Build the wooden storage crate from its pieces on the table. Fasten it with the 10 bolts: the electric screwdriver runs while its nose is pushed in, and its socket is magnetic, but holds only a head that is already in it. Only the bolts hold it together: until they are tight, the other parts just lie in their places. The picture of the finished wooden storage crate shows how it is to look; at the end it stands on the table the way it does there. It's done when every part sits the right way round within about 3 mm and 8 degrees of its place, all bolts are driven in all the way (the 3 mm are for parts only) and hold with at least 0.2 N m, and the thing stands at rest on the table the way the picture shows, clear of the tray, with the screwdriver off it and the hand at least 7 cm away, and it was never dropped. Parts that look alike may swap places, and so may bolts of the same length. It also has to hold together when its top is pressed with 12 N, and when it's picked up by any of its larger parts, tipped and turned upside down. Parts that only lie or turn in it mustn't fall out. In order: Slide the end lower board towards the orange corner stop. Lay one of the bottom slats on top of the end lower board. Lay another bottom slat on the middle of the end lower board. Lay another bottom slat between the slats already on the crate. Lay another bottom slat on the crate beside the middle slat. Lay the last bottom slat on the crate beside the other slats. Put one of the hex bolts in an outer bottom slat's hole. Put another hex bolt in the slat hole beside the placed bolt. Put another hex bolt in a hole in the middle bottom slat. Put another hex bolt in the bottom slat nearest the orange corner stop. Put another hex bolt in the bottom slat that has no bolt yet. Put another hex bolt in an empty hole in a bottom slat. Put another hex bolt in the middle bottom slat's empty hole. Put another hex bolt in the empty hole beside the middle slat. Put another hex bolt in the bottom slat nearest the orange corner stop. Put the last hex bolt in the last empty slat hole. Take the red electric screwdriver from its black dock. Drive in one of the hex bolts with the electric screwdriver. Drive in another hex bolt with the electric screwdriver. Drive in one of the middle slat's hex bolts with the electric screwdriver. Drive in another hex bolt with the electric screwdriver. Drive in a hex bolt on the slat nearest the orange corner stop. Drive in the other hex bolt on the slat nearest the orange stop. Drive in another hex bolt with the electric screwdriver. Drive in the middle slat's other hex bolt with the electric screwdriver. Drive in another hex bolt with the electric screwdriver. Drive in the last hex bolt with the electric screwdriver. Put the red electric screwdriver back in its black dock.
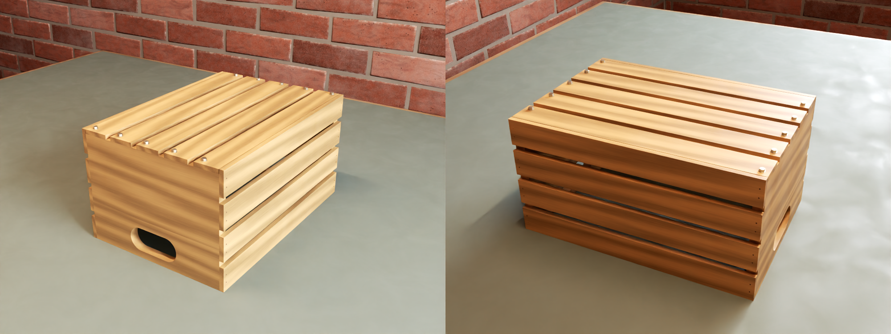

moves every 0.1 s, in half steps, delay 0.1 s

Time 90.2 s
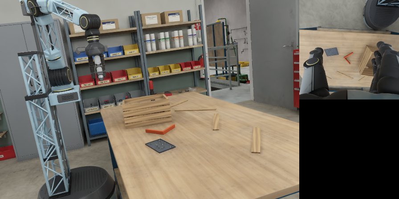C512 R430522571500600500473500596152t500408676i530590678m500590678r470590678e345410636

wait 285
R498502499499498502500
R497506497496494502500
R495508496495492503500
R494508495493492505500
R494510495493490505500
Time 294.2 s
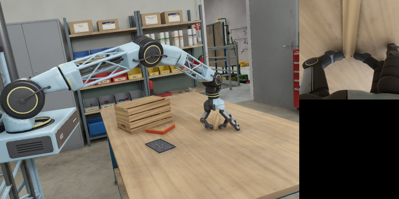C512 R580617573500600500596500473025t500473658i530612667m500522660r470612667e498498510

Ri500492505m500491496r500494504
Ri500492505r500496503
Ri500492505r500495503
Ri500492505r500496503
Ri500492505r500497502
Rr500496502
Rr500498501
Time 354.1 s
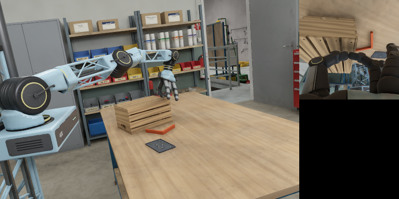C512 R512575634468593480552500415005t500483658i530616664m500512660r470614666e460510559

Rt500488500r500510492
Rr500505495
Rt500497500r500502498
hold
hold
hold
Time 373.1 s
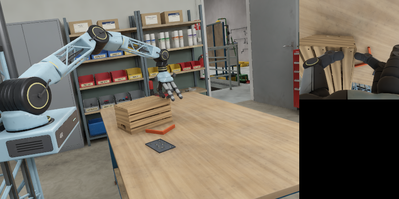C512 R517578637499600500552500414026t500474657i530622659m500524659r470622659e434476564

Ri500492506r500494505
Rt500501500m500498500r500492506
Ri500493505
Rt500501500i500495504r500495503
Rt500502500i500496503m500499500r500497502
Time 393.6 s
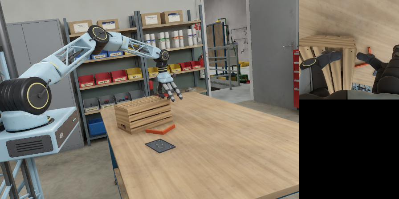C512 R517579637499600500552501414041t500467657i530624657m500531660r470624657e434476564

R501490490501502498500t500500501
R504478477501506498500
R509468452500510500500
R515464429499512502500
R518466413500514500500
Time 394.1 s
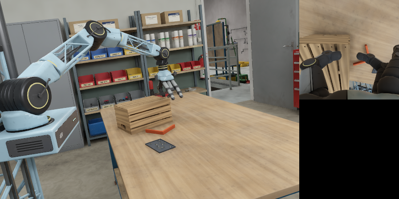C512 R519573628500600501546501411041t500467658i530624657m500531660r470624657e432467561

R518464403500514500500
R518466398497514500500
R521470395497514500500e490446468
R519472396499514502500
R516472396500512500500
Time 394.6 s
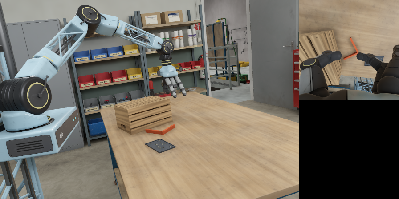C512 R524566604500600501535501406041t500467658i530624657m500531660r470624657e430454553

R518472395497512500500
R519472396497512500500
R521474397497514500500e500466466
R521476395499514502500
R521478395499512502500
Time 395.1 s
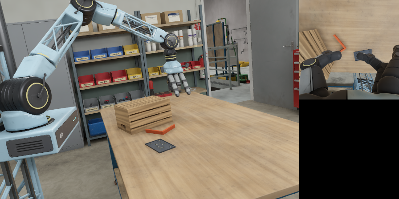C512 R529559576500600501523501403041t500467658i530624657m500531660r470624657e430441543

R523478394500512500500
R521480395498514499500e506474468
R518480392497514500500
R518482395497514500500
R520484392499514502500
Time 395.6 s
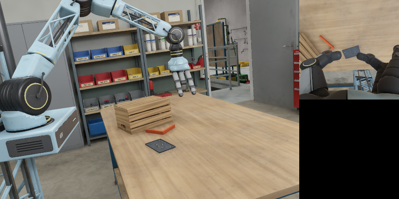C512 R535553545500600501510501401041t500467658i530624657m500531660r470624657e433431530

R519488396499514502500
R518492400500514500500e516490474
R517500418498514499500
R511508437498512499500
R508510462499508502500
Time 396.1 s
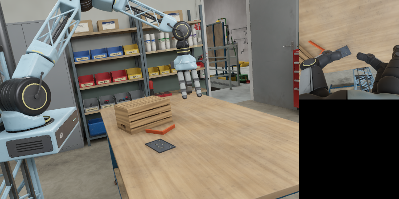C512 R539552521500600501498501400041t500467658i530624657m500531660r470624657e437429523

R503506484499504502500
hold
hold
hold
hold
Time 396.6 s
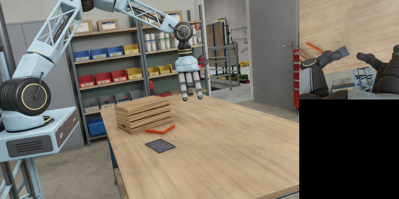C512 R540553519500600500496500400041t500467658i530624657m500531660r470624657e438429523

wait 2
R501500498 B500500498
R504500493 B500500493
R507500480500504500500 B500500485
R510500469500506500500 B500500478
R511500462501506498500 B500500471
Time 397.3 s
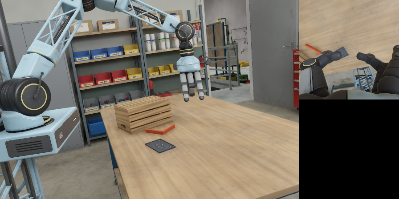C512 R543553512500600500491500400041t500467658i530624657m500531660r470624657e442429520

R511500462501506498500 B500500465
R509498461500506500500 B500500459
R508498462500506500500 B500500453
R505500463500506500500 B500500447
R502500463500506500500 B500500441
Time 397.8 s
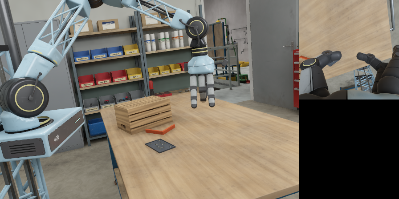C512 R550553476500600500471500404041t500467658i530624657m500531660r470624657e454429504

R501500464500506500500 B500500437
R500500469500504500500 B500500433
R498500475500504500500 B500500429
R496500476500504500500 B500500425
R495500478500504500500 B500500423
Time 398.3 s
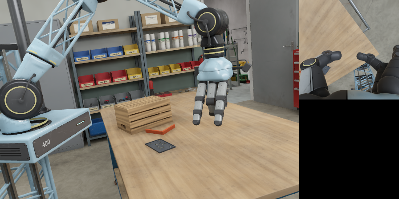C512 R549553429500600500448500415041t500467658i530624657m500531660r470624657e463429484

R495498481 B500500421
R496498486500502500500 B500500420
R496500489 B500500419
R496500492500502500500 B500500418
B500500418
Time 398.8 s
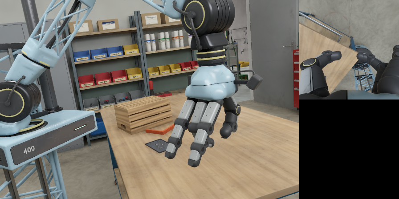C512 R528553370500600501422500438041t500467658i530624657m500531660r470624657e467430448

B500500420
R500500503 B500500422
R505500507 B500500424
R506500508498498499500 B500500427
R509500511 B500500430
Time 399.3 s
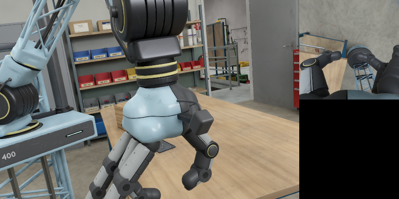C512 R497553328500600501407500463041t500467658i530624657m500531660r470624657e460429422

R513498513500496500500 B500500434
R514500514 B500500438
R518500515500496500500 B500500444
R523500516500496500500e510502516 B500500449
R526498519500494500500 B500500455
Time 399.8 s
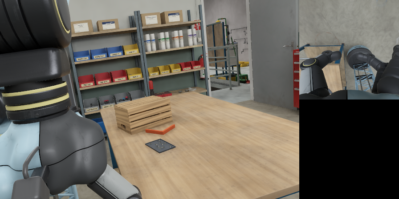C512 R469553306501600500402501482041t500467658i530624657m500531660r470624657e451429406

R527500518 B500500460
R527500518500494500500 B500500467
R530500517500494500500 B500500474
R534500518500494500500 B500500481
R536500520500494500500 B500500487
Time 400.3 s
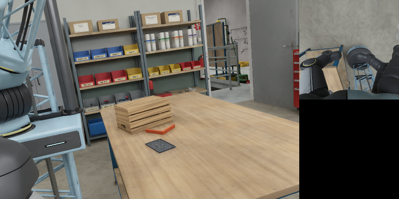C512 R457553299501600500400501490041t500467658i530624657m500531660r470624657e447429400

R535500521500494500500
R533498520500494500500
R528498516500494500500
R518500510
R507500504
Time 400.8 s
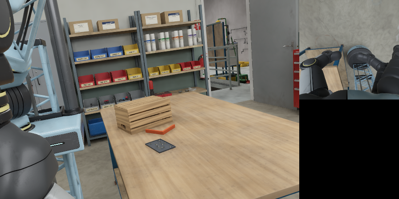C512 R463553302500600500401500486041t500467658i530624657m500531660r470624657e448429403

hold
hold
hold
hold
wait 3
B496500500
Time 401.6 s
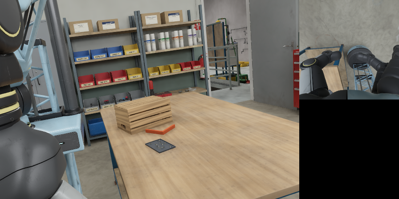C512 R463553303501600500401501486041t500467658i530624657m500531660r470624657e448429403

B491500500
B485500500
B480500500
B474500500
B469500500
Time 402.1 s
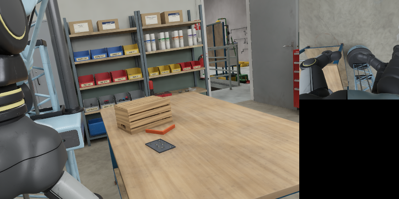C512 R461553311501600500401501486041t500467658i530624657m500531660r470624657e445429411

B464500499
B459500499
B453500500
B449500500
B445500499
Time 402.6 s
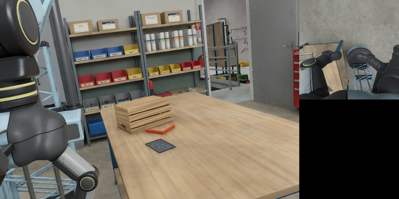C512 R455553330501600500401501486041t500467658i530624657m500531660r470624657e441429428

R498500499 B441500499
B438500500
R500498503 B435500500
B432500499
R497500500 B429500499
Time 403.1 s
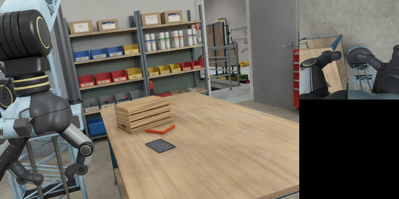C512 R445553365501600500401501487041t500467658i530624657m500531660r470624657e430429466

B427500499
B426500499
B425500499
R502498501 B424500500
R502498501 B424500500
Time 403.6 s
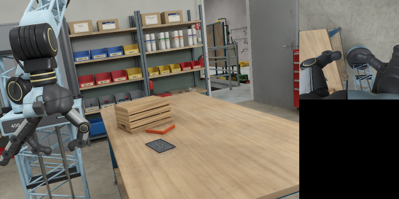C512 R434553403501600500401501487041t500467658i530624657m500531660r470624657e419429503

B424500499
R498500499 B425500499
B426500499
B428500499
B430500499
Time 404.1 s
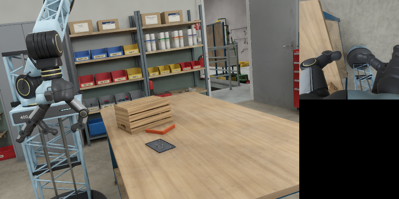C512 R423553441501600500401501487041t500467658i530624657m500531660r470624657e409429542

B432500500
B434500500
R502500501 B438500499
R500500500 B441500499
B445500500
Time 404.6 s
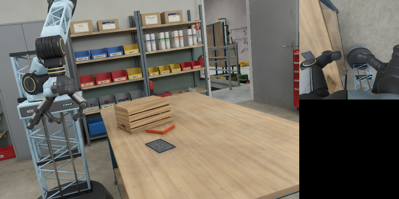C512 R414553474501600500401501487041t500467658i530624657m500531660r470624657e399429575

R500500500 B449500500
B454500500
B459500499
B464500499
B469500500
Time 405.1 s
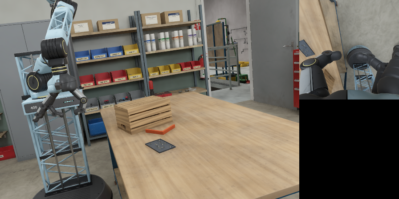C512 R407553497501600500401501487041t500467658i530624657m500531660r470624657e393429597

B474500500
B480500500
B485500500
B491500500
hold
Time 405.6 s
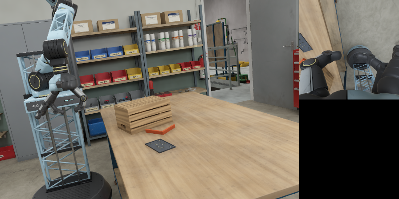C512 R405553506501600500401501487041t500467658i530624657m500531660r470624657e391429607

R503500500 B500500504
R512500505500498500500 B500500511
R526500516500496500500 B500500520
R533500523500494500500 B500500527
R535500524500492500500 B501500534
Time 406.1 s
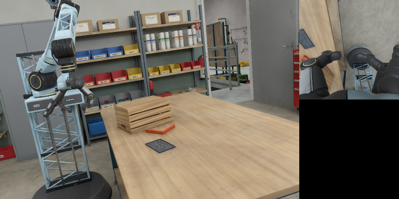C512 R417553514501600500402501480041t500467658i530624657m500531660r470624657e394429613

R532498524500492500500 B501500541
R533498525500494500500 B500500548
R532500527500494500500 B500500553
R528500526500494500500 B500500559
R522500524500494500500 B500500564
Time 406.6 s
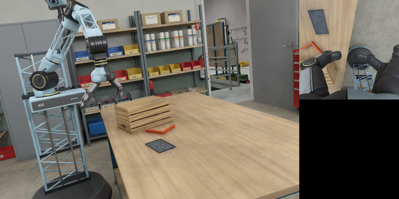C512 R449553543501600501410501457041t500467658i530624657m500531660r470624657e402428632

R519500524500494500500 B500500569
R516500524 B500500572
R515500520500496500500 B500500575
R511500517 B500500578
R507500516500498500500 B500500580
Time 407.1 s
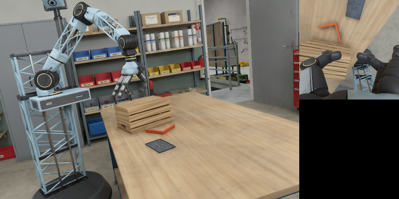C512 R480553590500600501427501431041t500467658i530624657m500531660r470624657e407428660

R504500514500498500500 B500500581
R501498508 B500500580
R500498503 B500500580
B500500579
R498500496 B500500577
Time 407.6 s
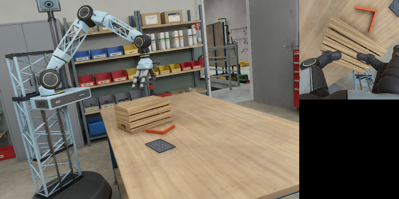C512 R493553638500600501449500414041t500467658i530624657m500531660r470624657e404428682

R498500490 B500500574
R500500484500502500500 B500500570
R500500482500504500500 B500500566
R501500477 B500500561
R501498474501504498500e504502498 B500500556
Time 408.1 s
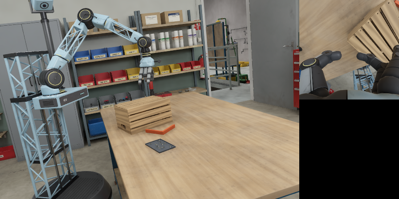C512 R493553685499600500474500404041t500467658i530624657m500531660r470624657e395428708

R503498471501504498500 B500500550
R504500470500506500500 B500500544
R507500464500506500500 B500500537
R507500461500506500500 B500500530
R508500460500506500500 B500500523
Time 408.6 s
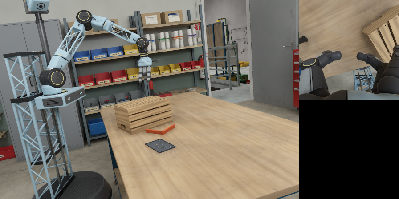C512 R489553704500600501484501401041t500467658i530624657m500531660r470624657e389429718

R509500458500506500500 B500500515
R510500457500506500500 B500500507
R509500458500508500500
R507500464
R505500475500504500500
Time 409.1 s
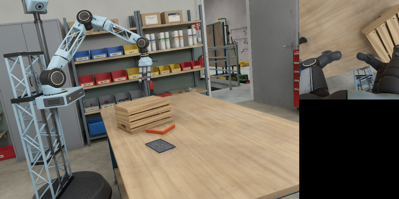C512 R491553699500600501481501402041t500467658i530624657m500531660r470624657e391429717

R503498487
hold
hold
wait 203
R500498497
R500488484500502500500
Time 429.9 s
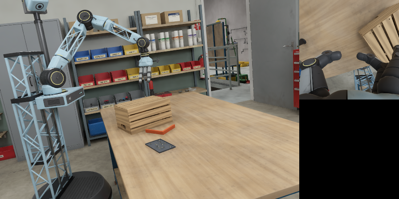C512 R491553697500600501480500402041t500467658i530624657m500531660r470624657e391429716

R501480467500504500500t500503500m500498500
R501484443500504500500t500506500m500495500
R501496425500504500500t500509500m500491500
R501510409499506502500t500511500m500489501
R500518401499506502500t500510500m500489500
